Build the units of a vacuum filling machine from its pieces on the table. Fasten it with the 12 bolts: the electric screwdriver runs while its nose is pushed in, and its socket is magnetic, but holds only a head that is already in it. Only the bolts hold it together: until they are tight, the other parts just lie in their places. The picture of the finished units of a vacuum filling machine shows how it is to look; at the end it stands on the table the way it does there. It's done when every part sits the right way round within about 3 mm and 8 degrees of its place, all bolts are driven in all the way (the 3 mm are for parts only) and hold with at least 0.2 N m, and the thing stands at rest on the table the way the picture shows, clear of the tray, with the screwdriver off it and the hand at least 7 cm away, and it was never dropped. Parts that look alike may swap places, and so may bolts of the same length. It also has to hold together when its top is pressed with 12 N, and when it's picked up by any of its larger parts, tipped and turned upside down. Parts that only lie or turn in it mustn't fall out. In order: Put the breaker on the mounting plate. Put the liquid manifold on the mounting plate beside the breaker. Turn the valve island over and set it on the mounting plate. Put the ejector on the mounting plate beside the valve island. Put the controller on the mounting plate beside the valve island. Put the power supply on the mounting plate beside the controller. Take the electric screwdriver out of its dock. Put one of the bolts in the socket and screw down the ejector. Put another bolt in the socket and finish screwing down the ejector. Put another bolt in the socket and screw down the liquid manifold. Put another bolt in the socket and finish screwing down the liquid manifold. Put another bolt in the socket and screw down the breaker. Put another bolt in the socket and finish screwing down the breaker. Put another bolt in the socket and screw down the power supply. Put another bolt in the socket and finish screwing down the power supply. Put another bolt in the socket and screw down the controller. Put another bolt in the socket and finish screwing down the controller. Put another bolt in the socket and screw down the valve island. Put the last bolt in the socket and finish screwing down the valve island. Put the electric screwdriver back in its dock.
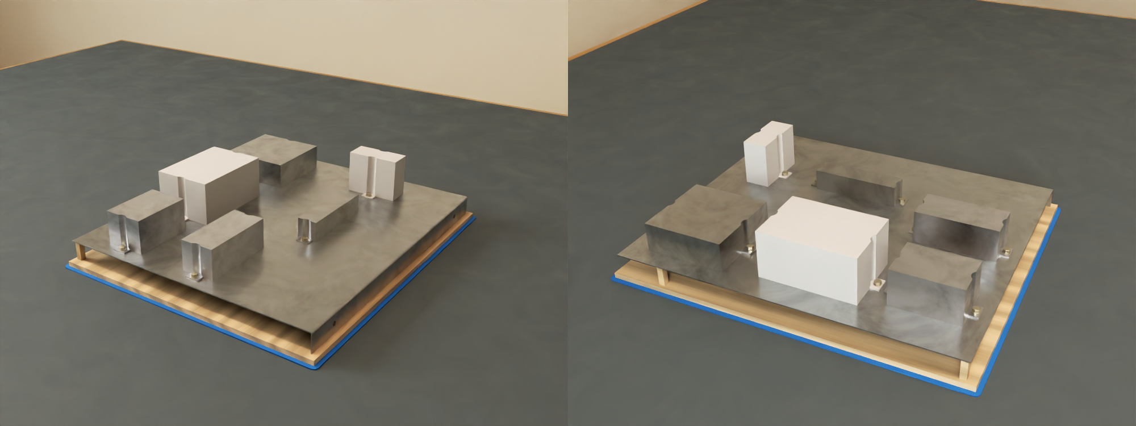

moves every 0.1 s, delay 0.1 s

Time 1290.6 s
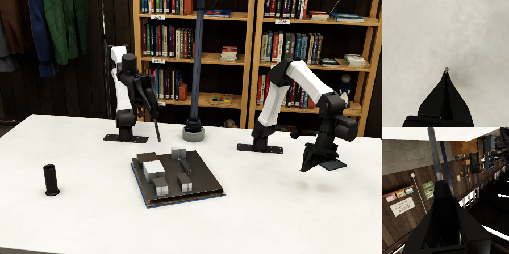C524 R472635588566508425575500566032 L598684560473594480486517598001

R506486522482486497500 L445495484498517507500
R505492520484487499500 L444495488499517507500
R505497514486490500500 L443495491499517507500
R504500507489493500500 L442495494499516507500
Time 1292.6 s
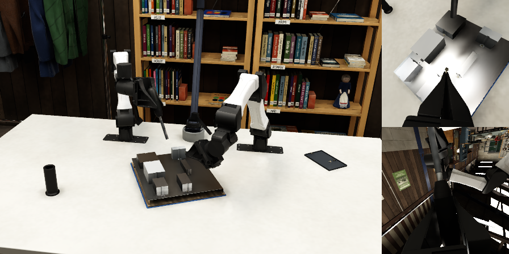C524 R476638597581494441559511580032 L497674575438572532568528567001

L469497529503511504500
L479498522502508503500
L487499515
L493498509501502501500
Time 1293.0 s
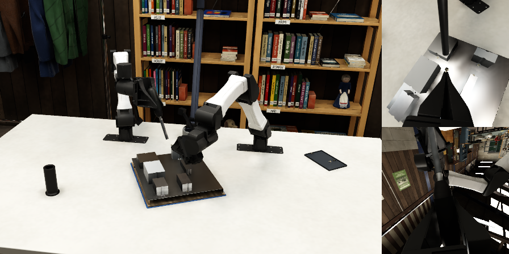C524 R476638597581494441559511580032 L486673584440568542575530559001

L496496505
L497494503
L498495501
L498496501
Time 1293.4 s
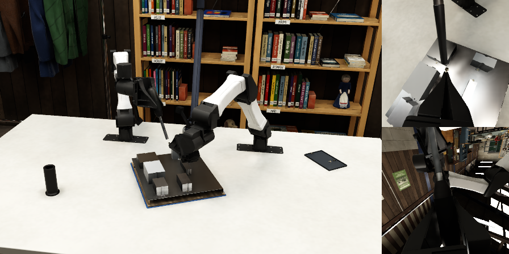C524 R476638597581494441559511580032 L485672586440568543576530558001

L499497501
hold
hold
hold
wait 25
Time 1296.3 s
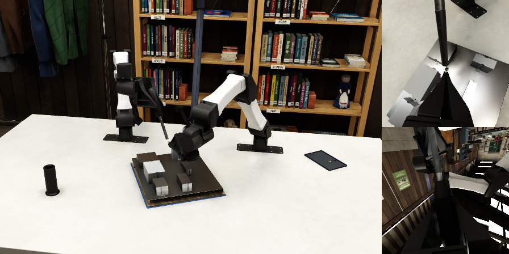C524 R476638597581494441559511580032 L484671586440568543576530558001

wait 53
L500498500501500502500
L500497499501500503500
L499496501501501504500
L499496501501501504500
L499496502
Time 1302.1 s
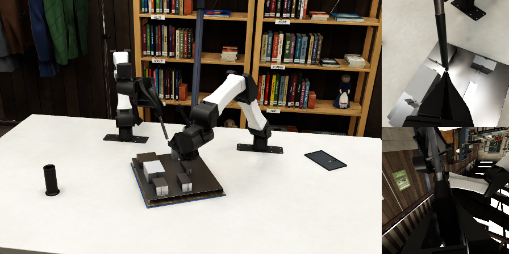C524 R476638597581494441559511580032 L484670586438565544575532558001

L498496503501501501500
R500489499 L498496503
L498495502501500501500
R500491499496500499500
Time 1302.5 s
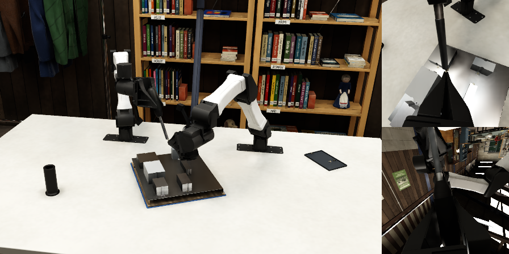C524 R476638597581494441559512580032 L484669587438564545575532558001

R499492499 L498497501502500501500
R499493499 L498496501
R500493499497500500500 L497495501502500502500
R500494499 L497496501
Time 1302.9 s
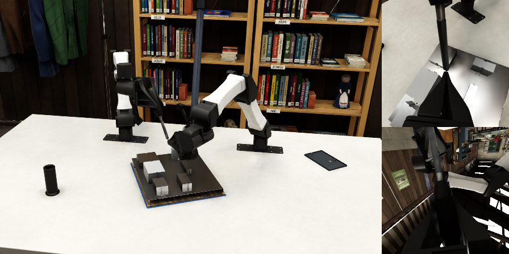C524 R476638597581494442559511580032 L483669587438564545575532558001

L496495501503500502500
R500495499 L496495500
R500496499498501499500 L496494500504499501500
L498494501507496498500
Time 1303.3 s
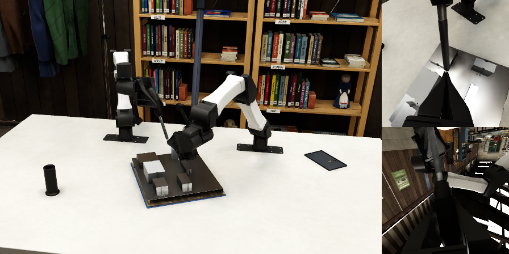C524 R476638597581494441559511580032 L483669587438563546575531558001

R500496500 L499494501511493495500
R500497500499500500500 L500494502513491493500
L500493503513491493500
L500494504511493495500
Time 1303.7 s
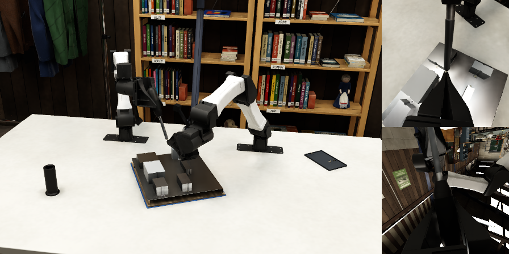C524 R475638597580494441560512579032 L483669587440564548572518567001

R500498500500501499500 L500493504510494496500
R500499500501504498500 L499493504506494500500
R500499499503508496500 L498492504503493504500
R499499499504511495500 L498492502501493506500
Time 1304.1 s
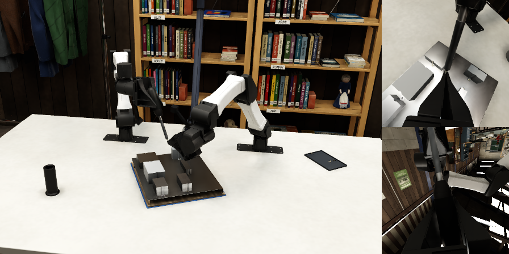C524 R476638597579494438562509578032 L484669587439564548567508574001

R499499498504511495500 L497492502500493507500
R499499499504511495500 L497493503500494507500
R499499499504511494500 L498493503499494507500
R499499499504512494500 L498492503499494506500
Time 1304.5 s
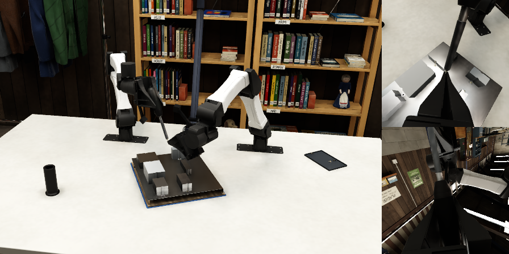C524 R475638597568493427573501568032 L483669587433562540560513579001

R500498499504511495500 L498492503499494506500
R500498499504511495500 L497493503499495506500
R500498500504511495500 L497493503499495507500
R499498500504511494500 L497492503499495507500
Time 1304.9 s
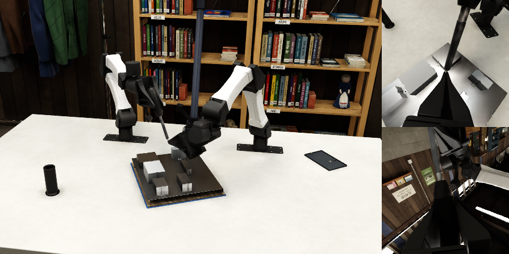C524 R475638596556494418582493557032 L483669587428561532552518583001

R500498499504511494500 L498492503499494507500
R500498499504511494500 L498493502498494506500
R500498499504511494500 L498493502498495506500
R499498500504510494500 L498493502498495506500
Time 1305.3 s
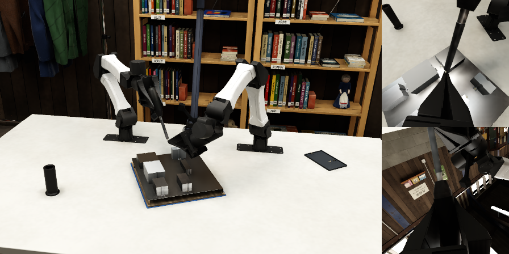C524 R474638596543496410589485543032 L483669588423559523544523587001

R500497499503509494500 L498494501498495506500
R500491499500507494500 L501499498498495503500
R500486499496504494500 L503504495499497500500
R500485500 L503505496
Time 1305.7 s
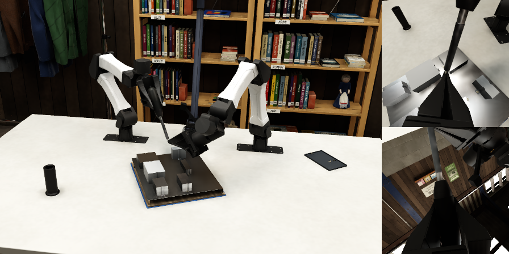C524 R474638596533498406592479532032 L484669587420557516537527589001

L502505497499499499500
hold
hold
hold
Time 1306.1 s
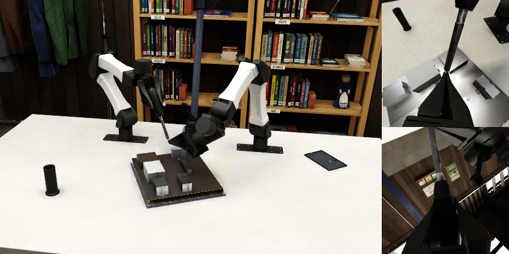C524 R474639596533498405592478532032 L484669587419557516537527589001

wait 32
L501503497500499498514
R501485499495500495500 L501501499500500499509
L500500500499500500500
hold
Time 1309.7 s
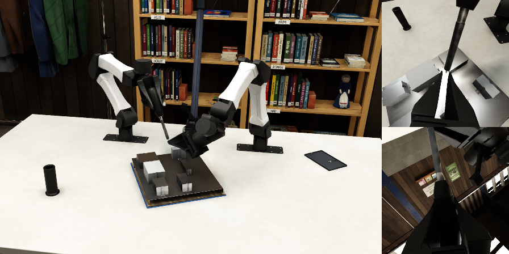C524 R474638596533497406592478533032 L484669587419557517537527589010

R500485500
R499483501 L501501499
R499484497498500499500 L503502498500500500500
R500489489501498505500 L507502496
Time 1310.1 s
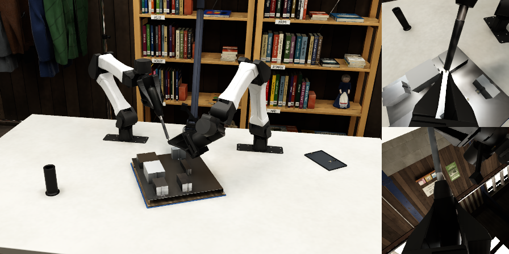C524 R474638596533497406592478532032 L484670587419557517537527589010

R501495482504497510500 L511500495
R500500477506496512500 L514496495
R499503475507496512500 L514494496
R497505474509495511500 L511495497
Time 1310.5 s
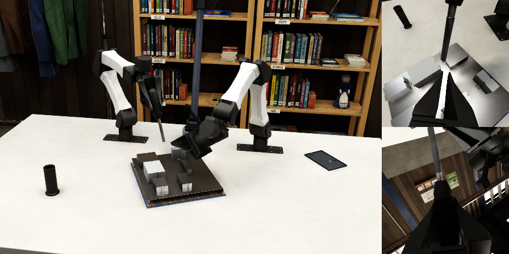C524 R473641590536513407593490535032 L488669586419557517537527589010

R494508474510495510500 L507497499
R492510474511495509500
R492512477509495507500
R494514481506496504500
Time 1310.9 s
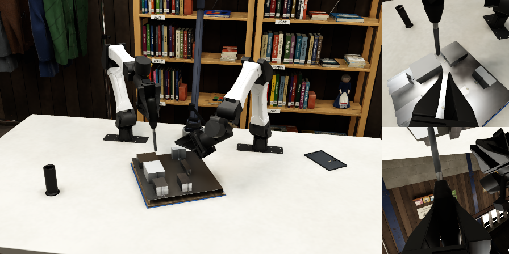C524 R470648582537536414592499540032 L491668585419557516537527589010

R497515487502498501500
R499515491498499499500
R501513493
R503509493
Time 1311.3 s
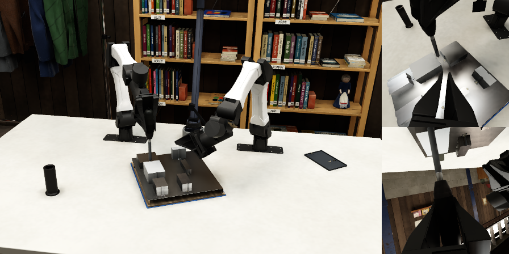C524 R468658579538544419591499542032 L491668585419557516537527589010

R503503493
R503498493
hold
hold
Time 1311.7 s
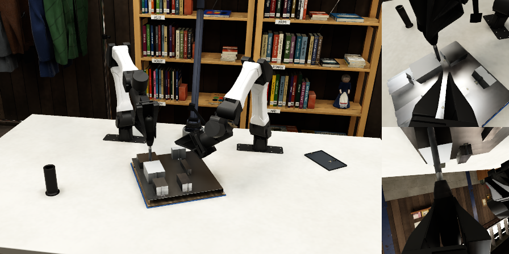C524 R469663579538544419591499542032 L490668585419557516537527589010

hold
hold
hold
hold
hold
hold
hold
hold
hold
hold
hold
hold
hold
hold
hold
hold
hold
hold
hold
hold
hold
hold
hold
hold
hold
hold
hold
hold
hold
hold
hold
hold
hold
hold
hold
hold
hold
hold
hold
hold
hold
hold
R503489493
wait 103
L502500500
R505488491 L507502496497500500500
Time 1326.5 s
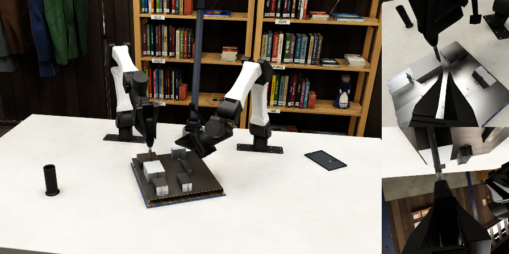C524 R469663579538544419591499542032 L491668585419557516537527589010

R507487490 L514505490494500499500
R506487489 L525510483489499497500
R504487490494500497500 L535513477485499495504
R503488491 L543515475483500494500
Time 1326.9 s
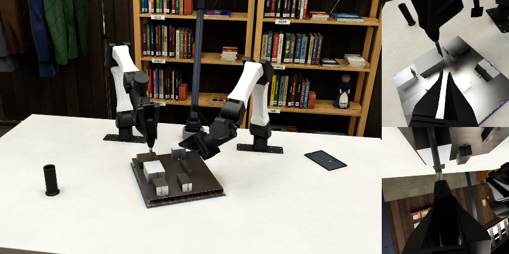C524 R470663578538545419591498542032 L497671580421560510537535586010

R504488492 L548514476483501494500
R504488492 L551514478483502493500
R503488491 L553514479484502492500
L554515483485502491500
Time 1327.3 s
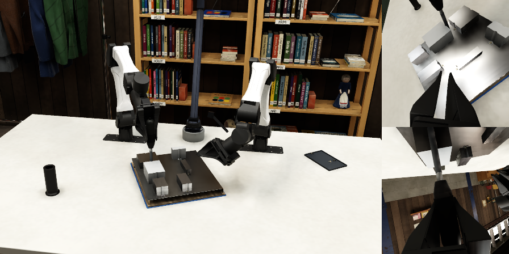C524 R470664578538545419591498542032 L515676572426568497542550576014

R504487492 L556514486485503490500
R504488492 L556514489486504490500
R503489493494500498500 L555514492487505489500
R503490495495500498500 L554513496488505489500
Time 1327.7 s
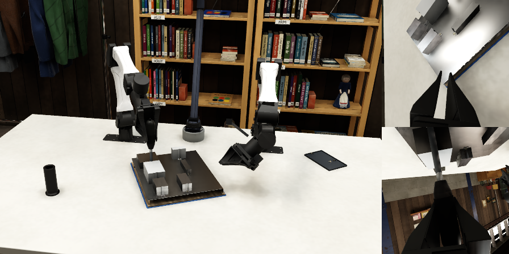C524 R470665578538545419591499542032 L536682567435575486552557564014

R502493497496500498500 L556512500489505489504
R501498500498500499500 L556512503490506489500
R500502503500500500500 L557511505491507489500
L557510509492507489500
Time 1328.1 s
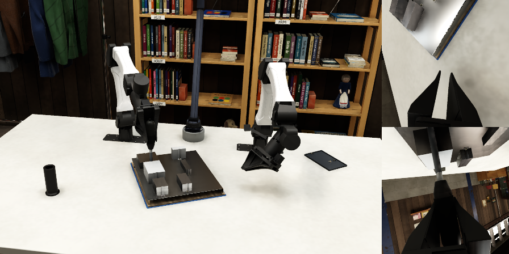C524 R470666579538545419591499542032 L556687567445581479564556552018

R500501502 L555509512493508489500
L554508515494508489500
L554508519495509489500
L553508523496509490500
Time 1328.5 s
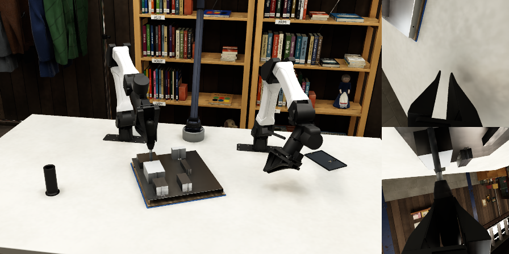C524 R470666579538544419591499542032 L577690571455586477577550540018

L551508527497510490500
L549507530498510490500
L548506532498511491500
L546504534499512492500
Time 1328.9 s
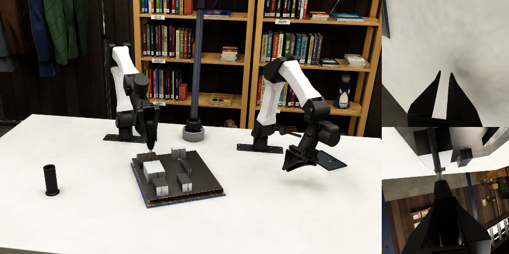C524 R470666579538544419591499542032 L596693582464591479587541528018

L544503536499512492500
L542502539500512493500
L539501540500513494500
L536500542501514495500
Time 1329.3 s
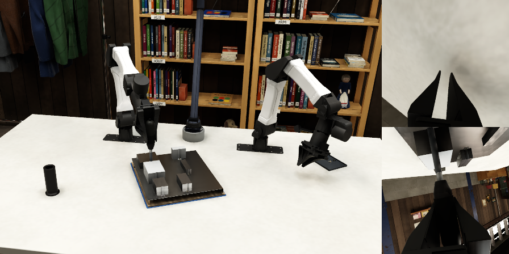C524 R470666579538544419591499542032 L612694595470594483594532514018

L535500544501514495500
L532499546501515496500
L529499549501515498500
L525498551501516499500
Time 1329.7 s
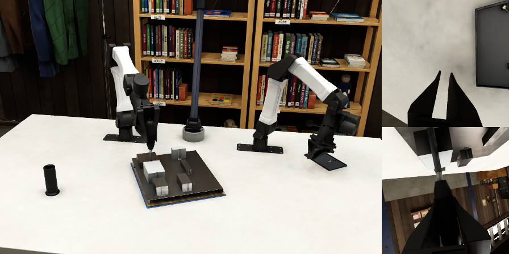C524 R470666579538544419591499542032 L625694612473596489596526496018

L520499551501516501500
L515501548500516502500
L510504542499514502500
L506509526499509501500
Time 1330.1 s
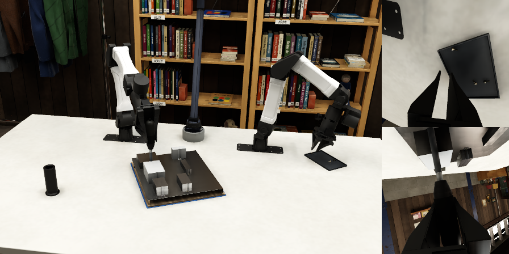C524 R470666579538544419591499542032 L632694630471596495593527477018

L503512512500505501500
L501511503
L500507501
hold
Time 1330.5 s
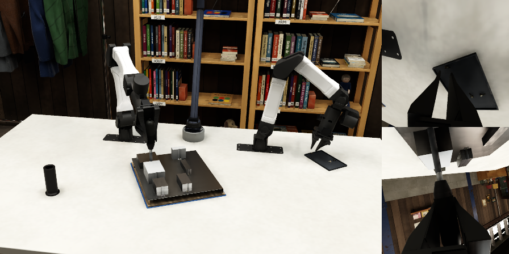C524 R470666579538544419591499542032 L633697635470595497592528471018

hold
L501501501
hold
hold
hold
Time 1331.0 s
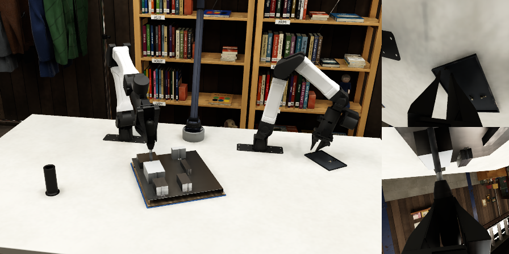C524 R470666579538544419591499542032 L633698635470595497592528471018

hold
hold
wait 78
L500502500501499499500
L499503500501498499500
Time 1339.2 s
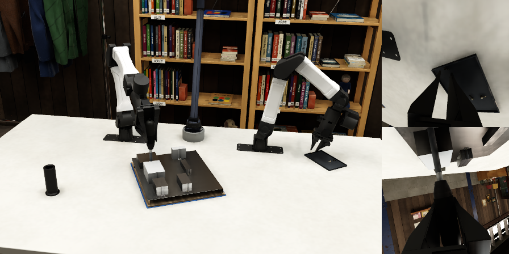C524 R470666579538544419591499542032 L633698635470595497592528471018

L499505500
L499505500
L500505500
L500504500
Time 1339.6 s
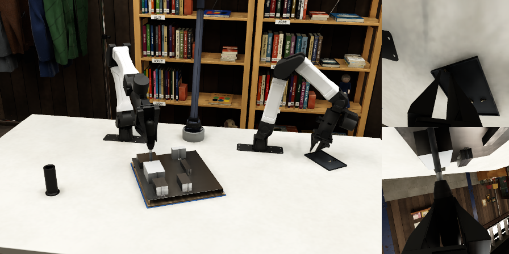C524 R470666579538544419591499542032 L633700635470595497592528473018

L501504500
L501504499
hold
hold
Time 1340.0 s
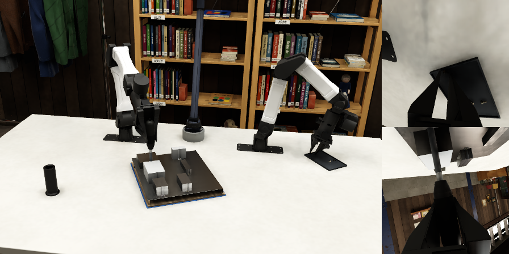C524 R470666579538544419591499542032 L633701635470595497592528473018

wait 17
R500502502
R499505503502500501500 L501502500500502499500
R497511505504500502500 L501501500500503500500
R495519510508500503500 L501501500500503500500
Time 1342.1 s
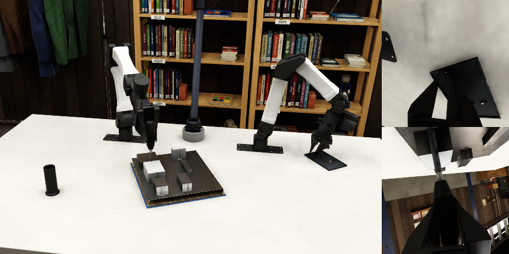C524 R469666579538544419591499542032 L633701635470595498592528472018

R494527515511500504500 L501501500499502500491
R493530518513500505500
R492532520514500505500
R493532520 L498501500
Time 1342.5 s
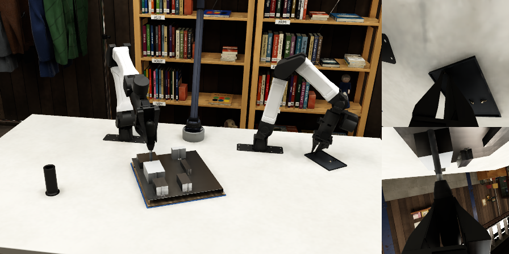C524 R469667579538544419591499542032 L633701635471596498592527470010

R493532520
L498499500
L499498498500500501500
L503499492
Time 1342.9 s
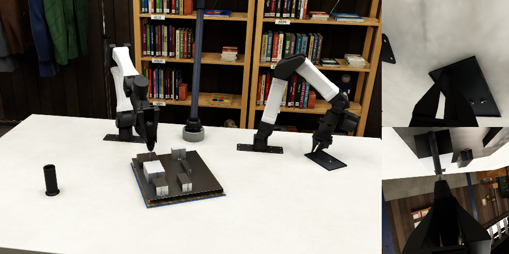C524 R469668579538544419591499542032 L633700635471596498591527470010

L506500488500499501500
L505502490
L502502495500499500507
R492531519 L501502498500500500500
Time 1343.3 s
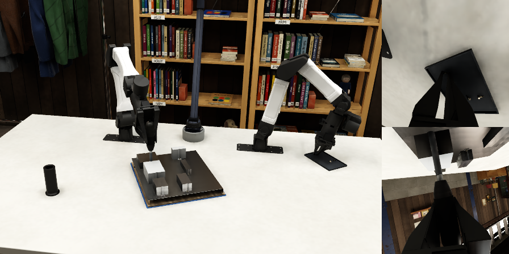C524 R469668579538544419591499542032 L635701632470595498592528471012

hold
hold
hold
hold
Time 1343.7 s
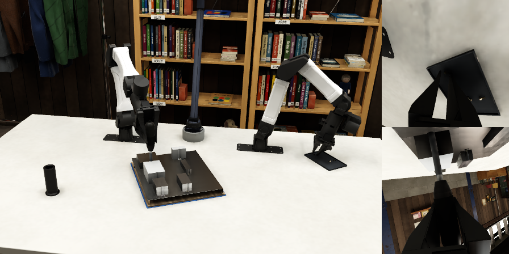C524 R469668579538544419591499542032 L634701633469595499591529471017

hold
L503500497
L503496497
L503493498499499499500
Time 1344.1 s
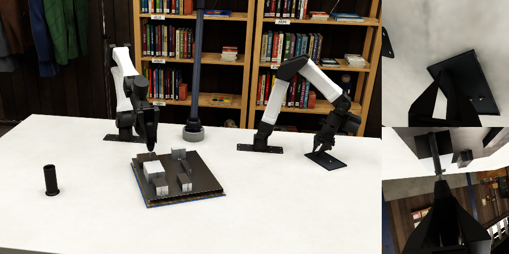C524 R469668579538544419591499542032 L634700632470595499591529471017

L503491498499497499500
L502494499501490498500
L502497500502484497496
L501499500503481496500
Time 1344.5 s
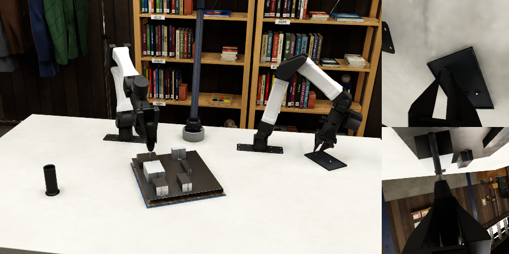C524 R469668579538544419591499542032 L635698632472596497595527482013

L501500500503480496500
R493530520 L501500500504480496500
L501500500504480497500
L501500500504480497500
